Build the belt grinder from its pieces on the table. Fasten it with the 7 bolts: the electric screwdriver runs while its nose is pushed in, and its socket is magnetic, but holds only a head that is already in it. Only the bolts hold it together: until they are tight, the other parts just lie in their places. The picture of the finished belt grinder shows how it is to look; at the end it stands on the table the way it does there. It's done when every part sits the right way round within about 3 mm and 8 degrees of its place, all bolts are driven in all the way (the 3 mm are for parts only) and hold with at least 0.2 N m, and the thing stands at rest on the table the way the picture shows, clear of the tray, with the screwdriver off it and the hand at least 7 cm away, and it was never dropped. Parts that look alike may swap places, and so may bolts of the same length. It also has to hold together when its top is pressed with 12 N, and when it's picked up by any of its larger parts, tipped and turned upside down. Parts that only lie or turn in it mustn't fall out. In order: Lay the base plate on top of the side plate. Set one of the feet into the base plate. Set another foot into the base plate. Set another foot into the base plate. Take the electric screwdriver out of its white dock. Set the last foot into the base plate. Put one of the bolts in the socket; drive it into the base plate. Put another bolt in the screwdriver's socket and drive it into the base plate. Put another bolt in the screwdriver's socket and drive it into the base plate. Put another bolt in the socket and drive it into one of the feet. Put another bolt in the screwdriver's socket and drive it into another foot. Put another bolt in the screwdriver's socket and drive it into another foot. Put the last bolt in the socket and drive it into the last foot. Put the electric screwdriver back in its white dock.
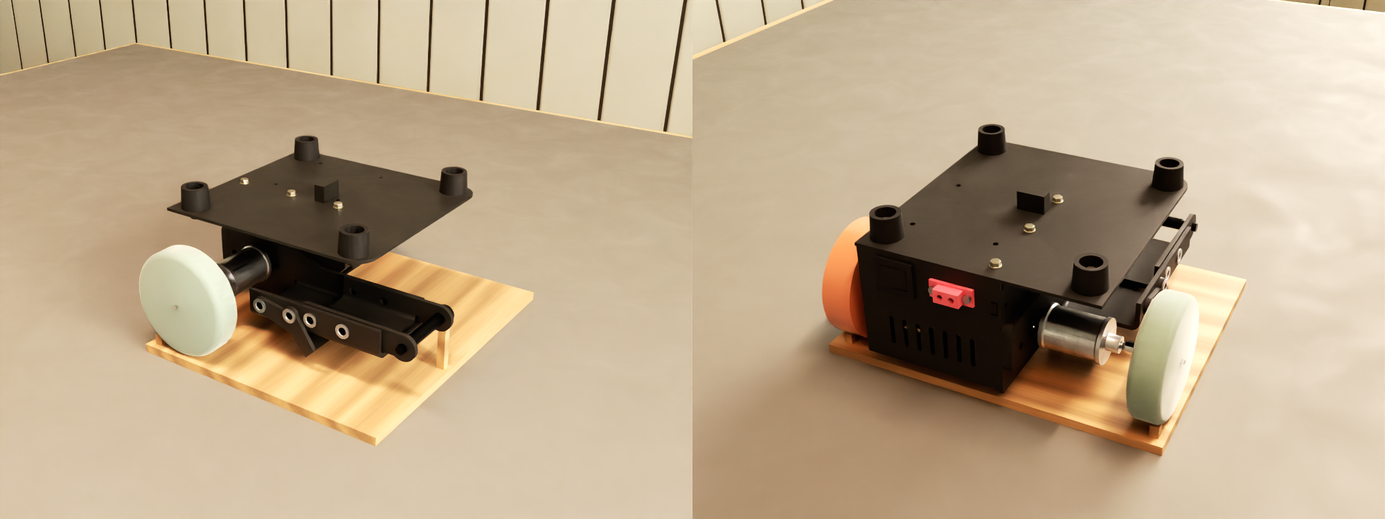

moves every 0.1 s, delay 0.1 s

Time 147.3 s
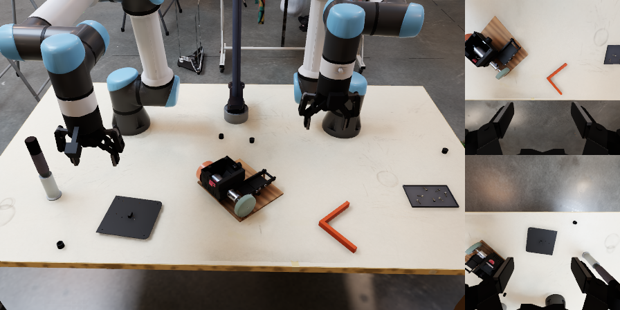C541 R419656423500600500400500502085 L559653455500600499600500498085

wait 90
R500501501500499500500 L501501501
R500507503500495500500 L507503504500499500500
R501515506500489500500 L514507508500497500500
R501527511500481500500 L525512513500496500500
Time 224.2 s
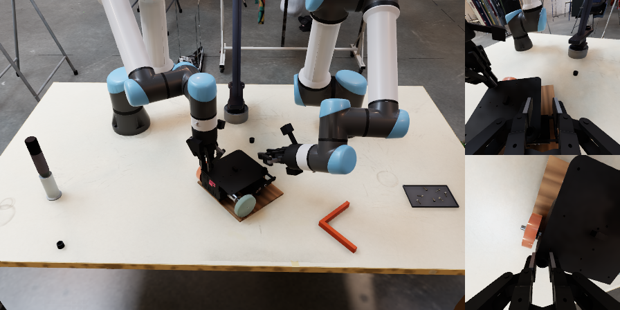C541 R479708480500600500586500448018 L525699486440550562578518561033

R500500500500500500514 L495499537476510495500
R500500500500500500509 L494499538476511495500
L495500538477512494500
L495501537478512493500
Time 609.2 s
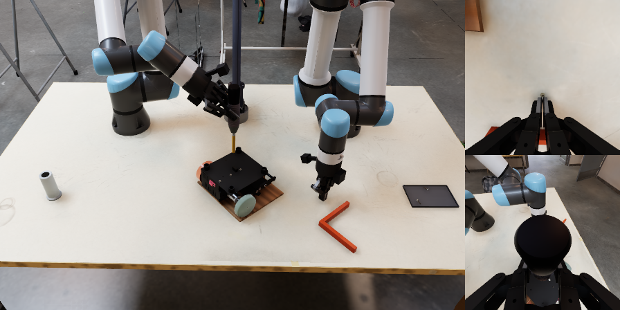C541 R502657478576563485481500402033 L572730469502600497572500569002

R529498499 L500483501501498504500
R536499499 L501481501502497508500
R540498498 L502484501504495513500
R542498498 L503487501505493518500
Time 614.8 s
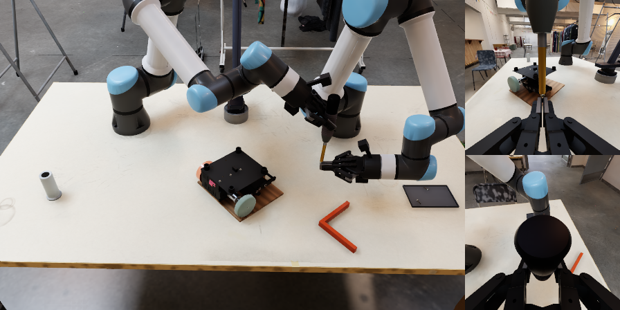C541 R568662474576563485481500402033 L569702474403514519519500598002

R500501500
R500501500
hold
L500499500
hold
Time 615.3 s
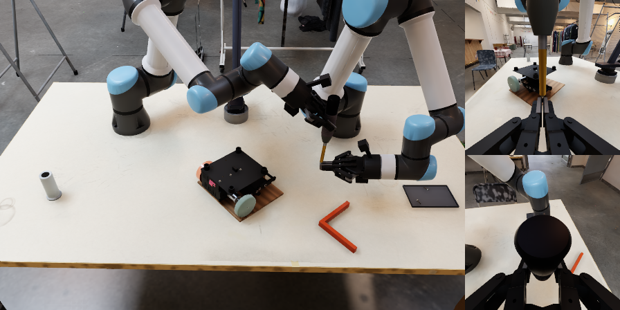C541 R568662474576563485481500402033 L569703474403515519519500598002

hold
hold
L500499500500500501500
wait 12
R499501500
hold
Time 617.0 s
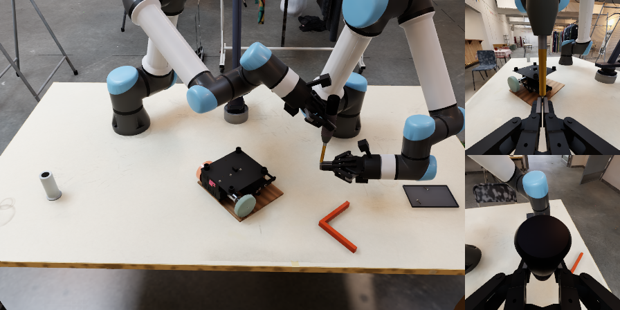C541 R568662474576563485481500402033 L569702474403514519519501598002

hold
R500500500
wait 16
R500500499
R501500498
R501500499
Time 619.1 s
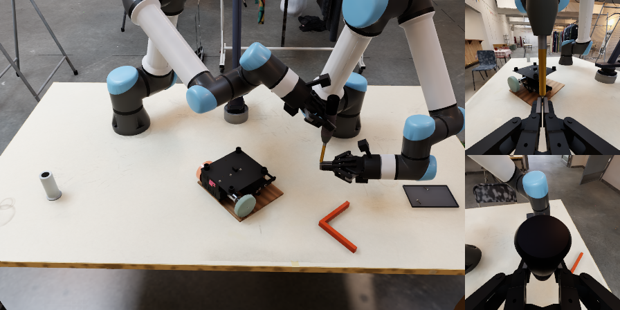C541 R568662474577563485481500402033 L569702474403514519519501598002

R502500501
hold
R501500502
R499500502
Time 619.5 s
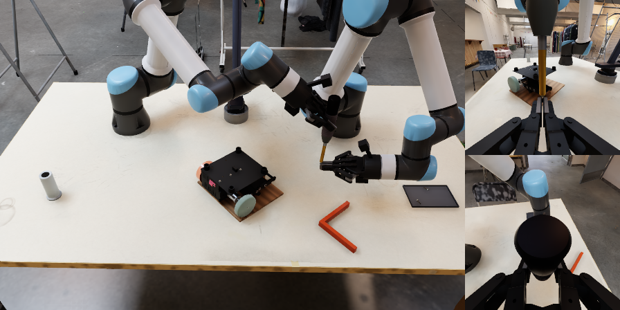C541 R569663474576563485481499402033 L570702474403514519519501598002

hold
R498500500
R498500499
R499500498
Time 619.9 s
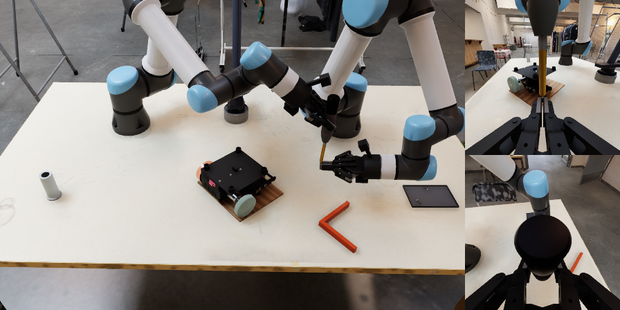C541 R568663474576563484481499402033 L569702474403514519519501598002

hold
R501500500
hold
hold
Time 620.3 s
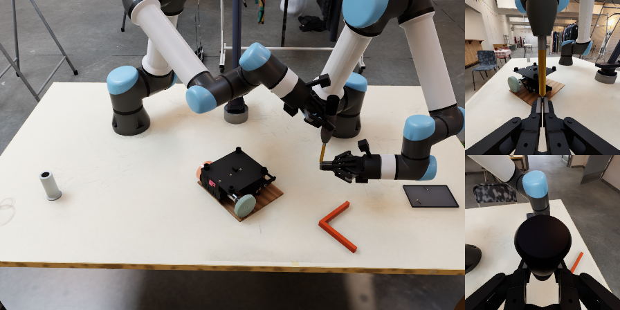C541 R568663474577563485481500402033 L569702474403514519519501598002

hold
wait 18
R500503500
R500505500
R500506500
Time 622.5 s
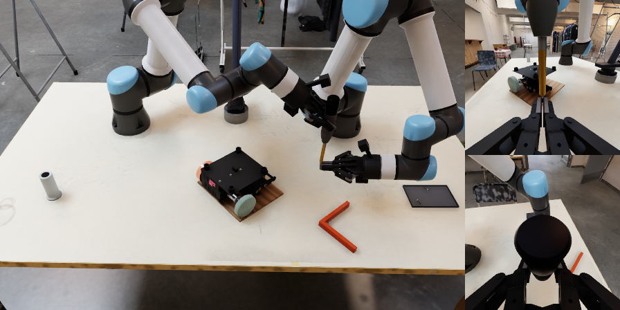C541 R568663474576563484481499402033 L569703474403514519519501598002

R501506500
hold
R500503500
R500500500
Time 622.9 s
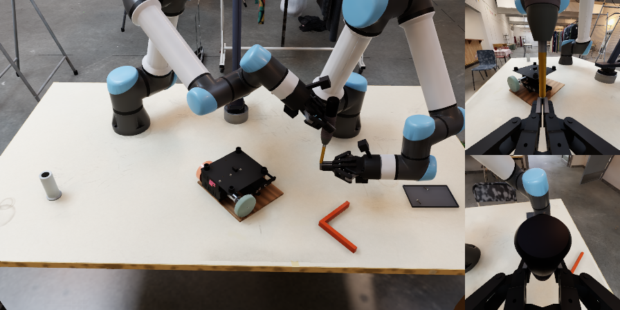C541 R568664474576563485481499402033 L569703474403514519519501598002

R500497500
hold
hold
hold
R500499500
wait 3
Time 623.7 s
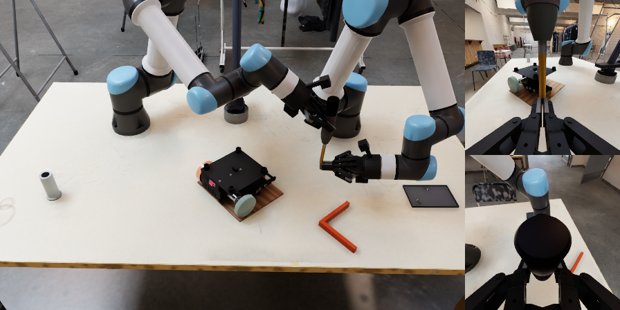C541 R568664474576563485481499402033 L569702474403514519519501598002

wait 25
L500501500500500500514
L500501500500500500503
hold
hold
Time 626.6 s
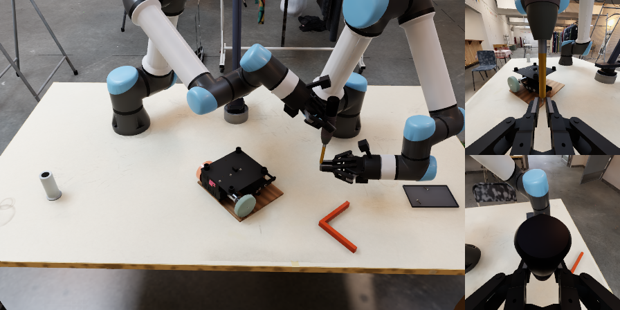C541 R568664474576563485481499402033 L569703474403514519519501598007

hold
hold
R500497500 L502500500
R500495500 L507500499
R495493502 L513500497
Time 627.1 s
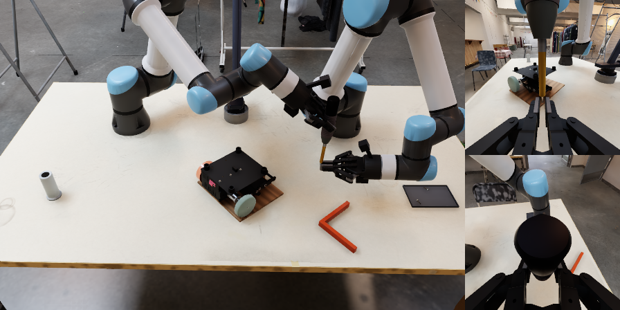C541 R568663474576563485481500402033 L570703474403514519519501598008

R488492505 L519500496
R479493508 L524501496498500497500
R470497512 L528502496494500494500
R463499515 L529504496490501490500
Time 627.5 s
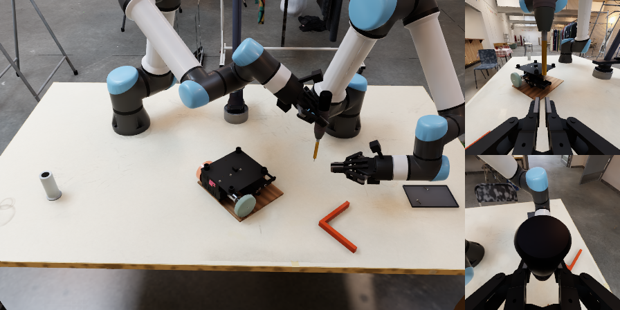C541 R562660477577562484480499402033 L579703472403517518519502598008

R461501516 L529507496487501485500
R460501516 L529508496484502482500
R459501515 L529508496483503481500
R460502516 L529508496484503480500
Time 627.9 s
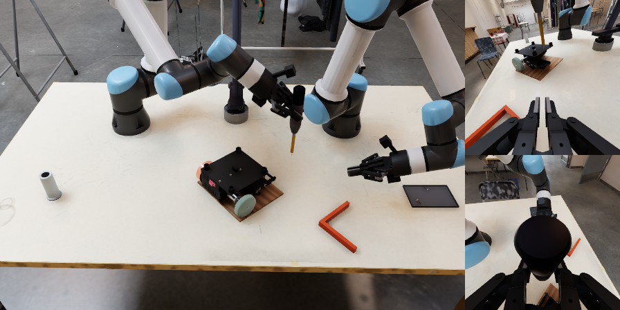C541 R544661484577562484480499402033 L592706470410541514523518596008

R460502517 L530508496484504480500
R460502517 L530508497484505480500
R459501517 L530508497485505479500
R459502517 L530508497485506478500
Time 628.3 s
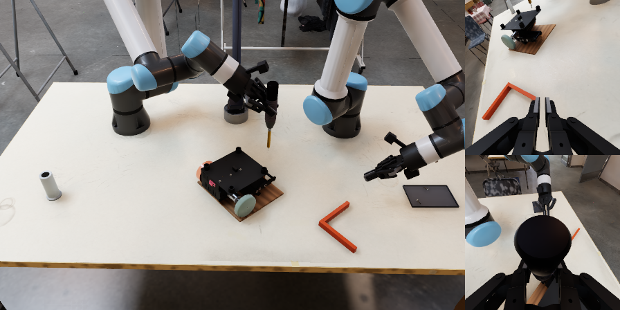C541 R526662491577562484480499402033 L606709469426567506536532588008

R460503517 L530508497486507479500
R463502516 L530508497486507478500
R469502513 L531507496487507478500
R479503508 L531506496488508478500
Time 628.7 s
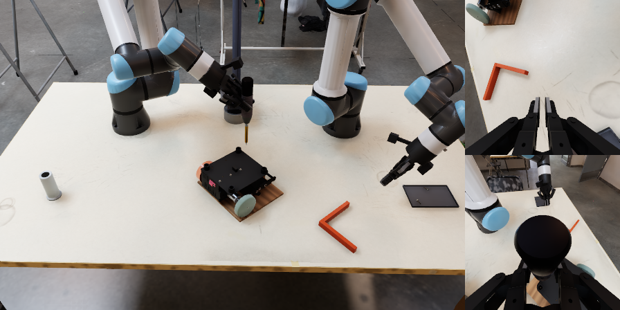C541 R510662498577562484480499402033 L619713467449586496554535576008

R490503504 L531507496488509477500
R497503502 L530507496489508477500
R499502501 L530507496490508477500
R499502500 L530507496491509477500
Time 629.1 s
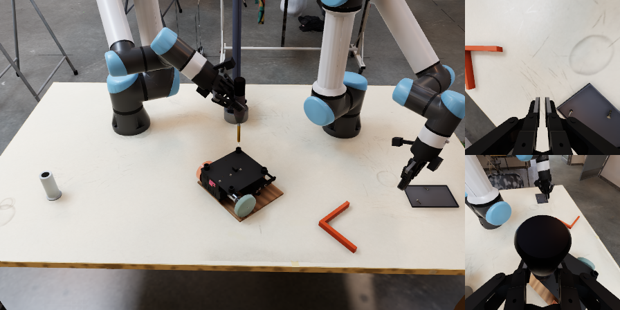C541 R506664500576563485481500402033 L633716466478596485573526563008

L530507496491509477500
R500500500 L528508496493508478500
R500500500 L523509497495507481500
L516510498496505486500
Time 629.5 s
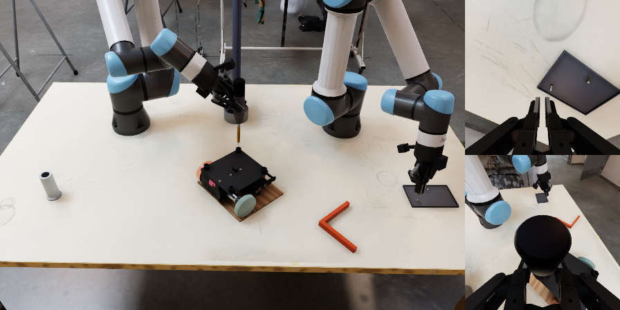C541 R506665500576563485481500402033 L646719464506597476586507551008

L508511499497502492500
L502511500
L500509500
L500505499
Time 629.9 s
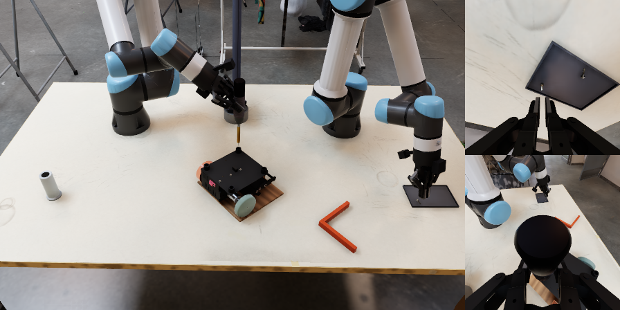C541 R506665500576563485481500402033 L649723464515595472587500548008

hold
L500500500
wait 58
L500501500500501500500
L500502500500502500500
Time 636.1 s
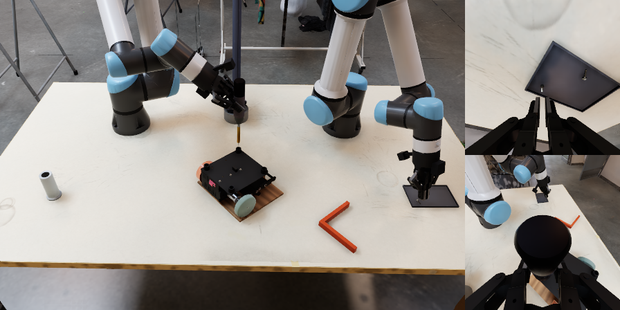C541 R506665500576563485481500402033 L649724464515595472587500548008

L500504499500502500500
R500499500 L500505499500502500500
L500505499500503500500
L500505500
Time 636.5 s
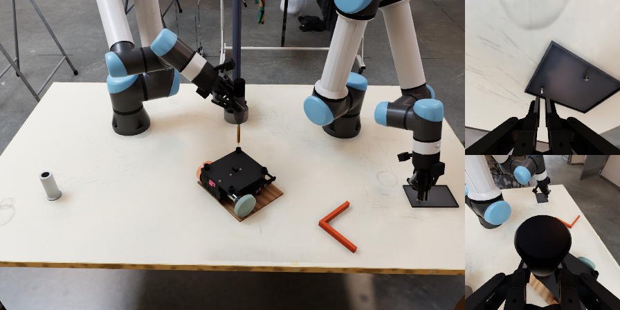C541 R506665500576563485481500402033 L649726463514595472589500546008

L500505500500501500500
L500505500500501500500
L500505500
L500505500
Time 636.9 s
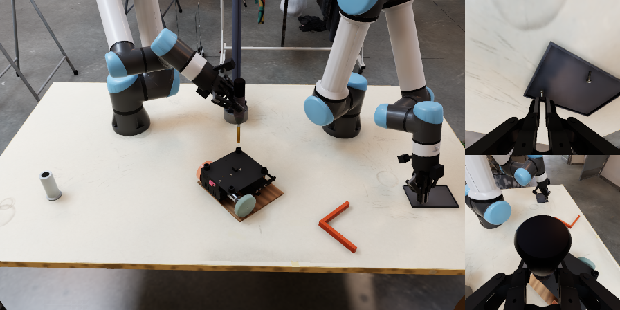C541 R506665500576563485481500402033 L649728463514595472590500544008

L500504500
hold
L500502500
L500503500
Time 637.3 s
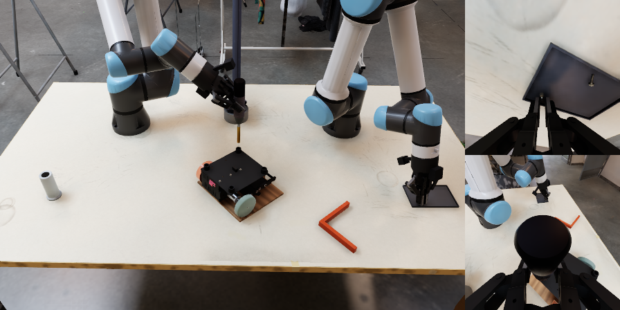C541 R506665500576563485481500402033 L649730463514595472590500543008

hold
L500500500
hold
hold
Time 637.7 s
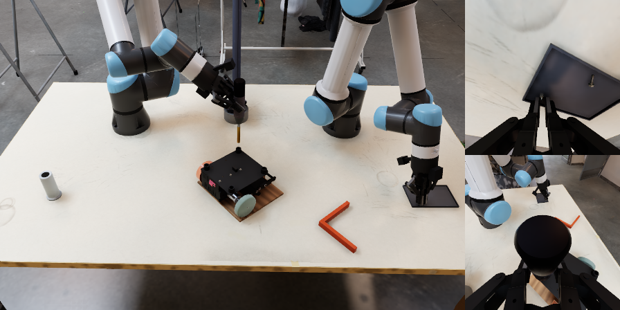C541 R506665500576563485481500402033 L649730463514595472590500544008

hold
hold
hold
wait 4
L500500500500500500492
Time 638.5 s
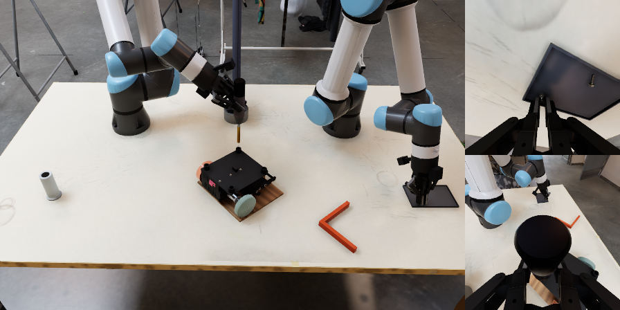C541 R506665500576563485481500402033 L649730463514595472590500543008

R500502500
R500505501
R500506501
R500506500
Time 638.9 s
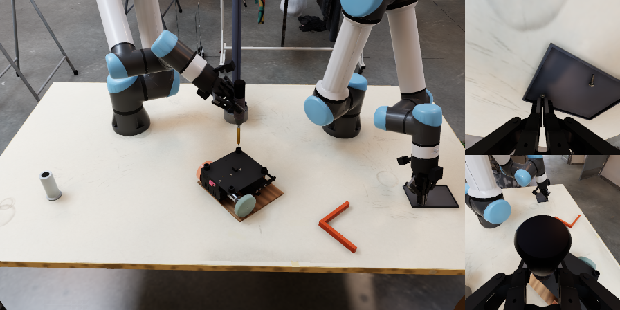C541 R506666500576563485481500402033 L649730463514595472590500543002

R500506500
R500505500
R500504500
R500502500
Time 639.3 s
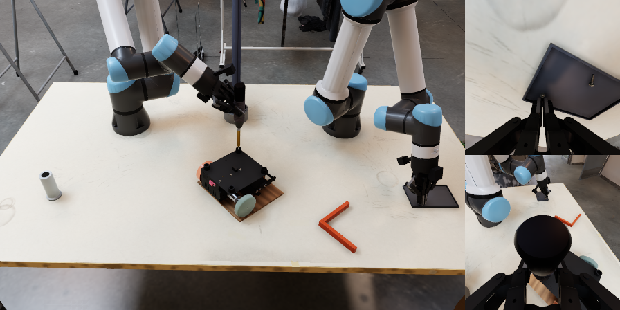C541 R506669500576563485481500402033 L649730463514595472590500543002

R500501500
hold
R500501500
hold
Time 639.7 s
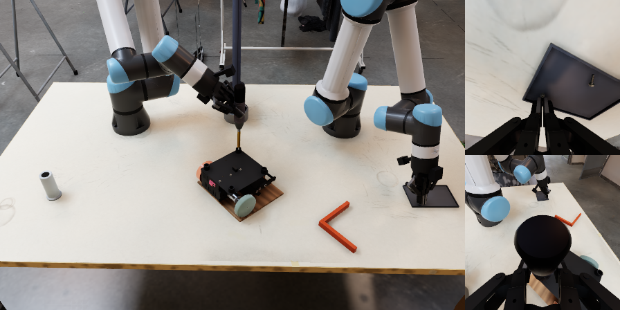C541 R506670500576563485481500402033 L649730463514595472590500543002

R500501501
hold
hold
hold
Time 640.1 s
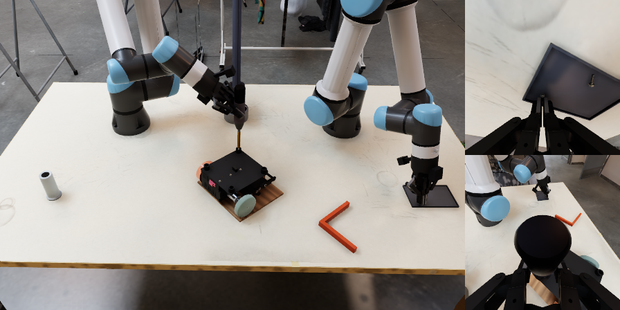C541 R506670500576563485481500402033 L649730463514595472590500543002

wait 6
R499501499
R499502499
R499502500
R500501500
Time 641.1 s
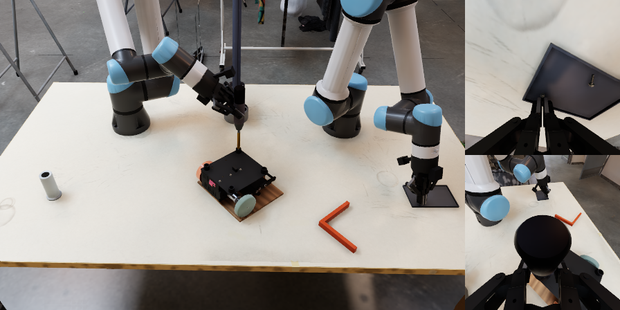C541 R506671500576563485481500402033 L649730463514595472590500543002

R500501500
R500501500
R500501500
hold
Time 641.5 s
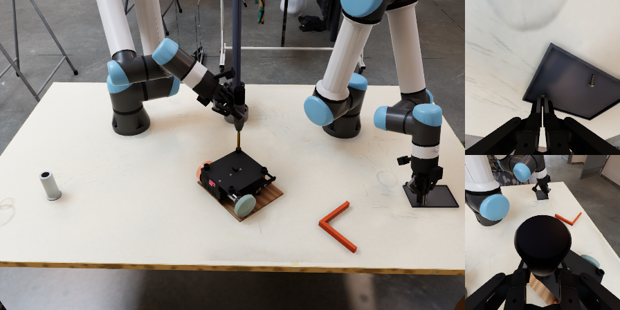C541 R506672500576563485481500402033 L649730463514595472590500543002

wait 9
R500501500
R499501500
hold
R498501499
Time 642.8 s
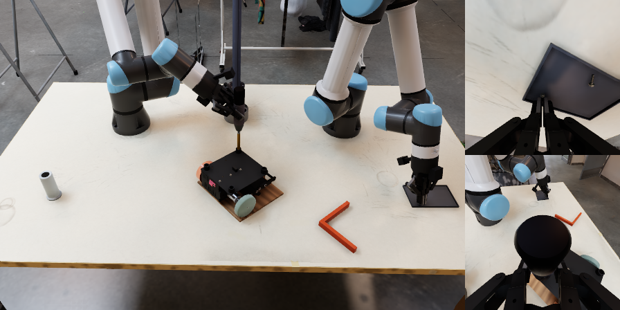C541 R505672500577562485481499402033 L649730463514595472590500543002

hold
hold
R500501500
hold
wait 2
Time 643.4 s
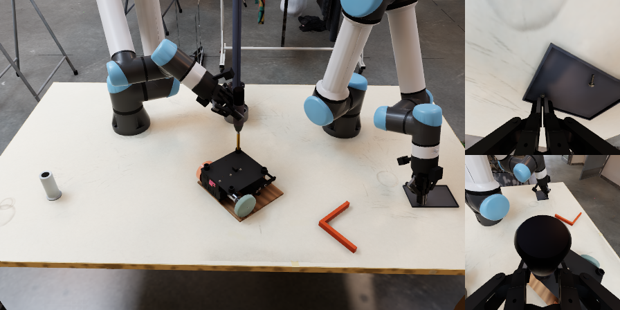C541 R505672500577562485481500402033 L649730463514595472590500543002

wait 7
R500502500
hold
R500502500
R500502500
R500503500
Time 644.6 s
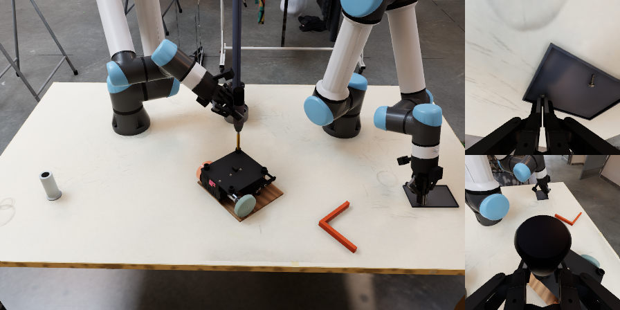C541 R505672500577562485481500402033 L649730463514595472590500543002

hold
hold
hold
R499503500
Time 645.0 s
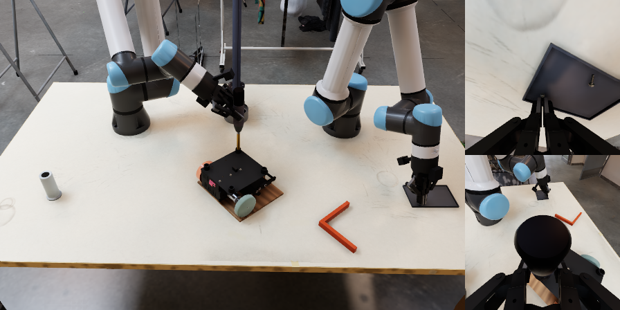C541 R505672500577562485481500402033 L649730463514595472590500543002

hold
hold
hold
R500503500
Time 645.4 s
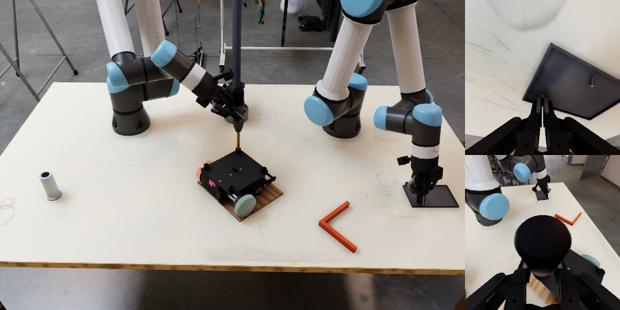C541 R505673500577562485481500402033 L649730463514595472590500543002

hold
hold
R500503500
hold
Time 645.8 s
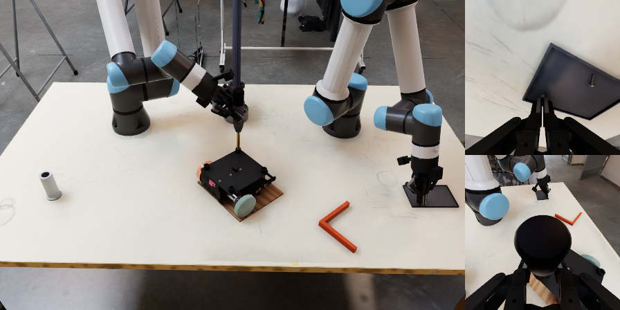C541 R505673500577562485481499402033 L649730463514595472590500543002

hold
hold
R500503499
hold
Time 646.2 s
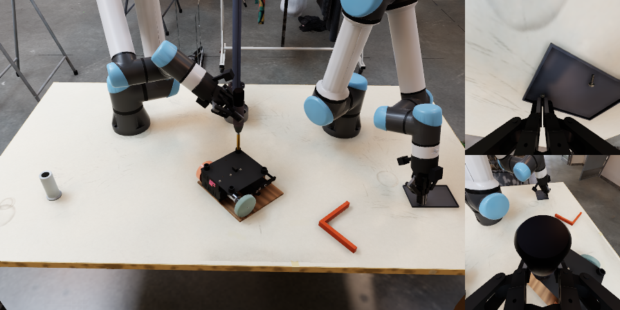C541 R505673500577562485481499402033 L649730463514595472590500543002

R500503500
hold
hold
hold
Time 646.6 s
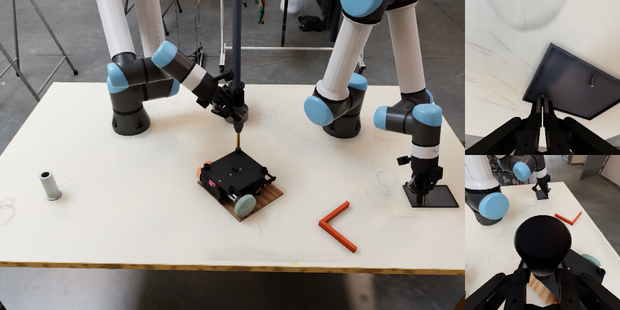C541 R505673500577562485481500402033 L649730463514595472590500543002

R500503500
hold
R500503500
hold
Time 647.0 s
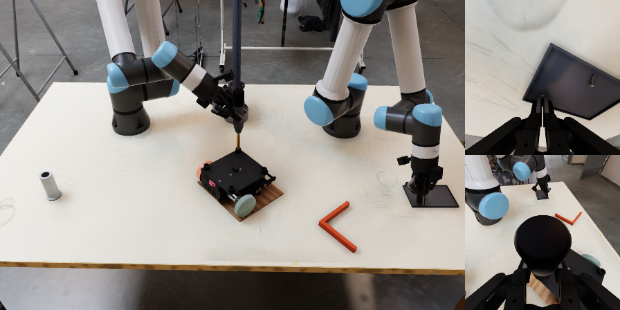C541 R505673500577562485481499402033 L649730463514595472590500543002

R500504500
hold
hold
hold
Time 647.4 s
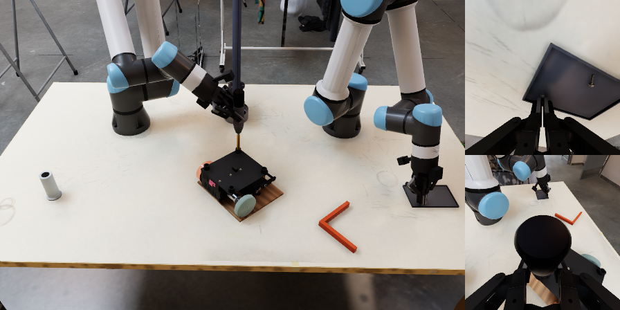C541 R505674500577562485481499402033 L649730463514595472590500543002

hold
hold
hold
hold
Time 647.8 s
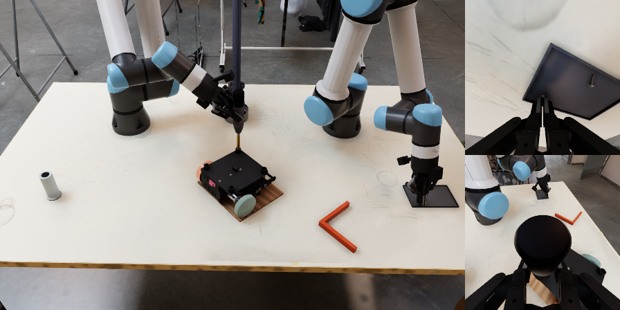C541 R505674500577562485481499402033 L649730463514595472590500543002

R500504500
hold
hold
hold
